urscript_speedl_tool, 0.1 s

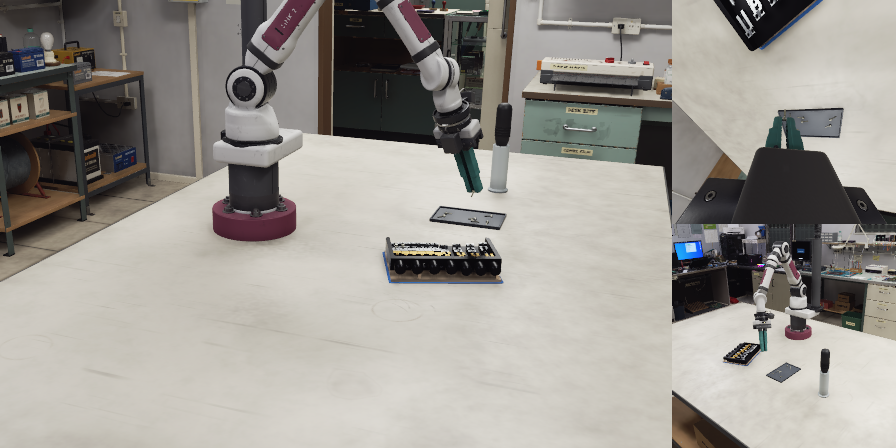R 276 427 1460, 35 92 19, -78 18 60, 6. Camera 532, 0 33 94, 100 -1 0

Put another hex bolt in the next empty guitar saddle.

speedl(in_tool([0.106, -0.036, -0.049, 0.22, -0.35, 0.42]), a=5)
rq_move(255)
